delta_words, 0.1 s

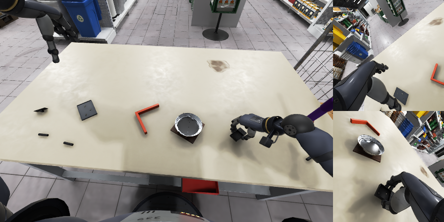R 323 558 298, 1 100 0, -55 0 83, 31, tips 15 23 124, 24 69 125, 6 69 125, -10 40 63, -21 40 56. L -303 220 408, 0 100 0, -7 0 -100, 96, tips 15 12 123, 21 -106 124, 4 -106 125, -13 -107 122, -28 -104 102. Base. Camera 1353, 0 80 60, 100 0 0

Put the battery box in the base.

R left 1 up 10 near 1 tipaway 0 close 15t502518495i499490498m499491497r500500498l500500498 L right 0 B500500500
